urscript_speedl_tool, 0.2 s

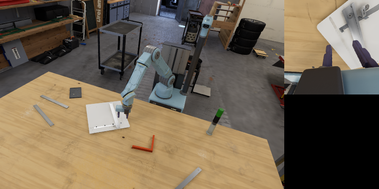R -8 868 908, 1 100 -3, -100 1 2, 49. Base. Camera 1691, 7 58 81, 99 -12 0

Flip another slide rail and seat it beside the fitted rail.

speedl(in_tool([0.179, -0.146, 0.015, -0.05, 0.05, 0.55]), a=5)
rq_move(80)
set_base([0.000, 0.000, 0.00])
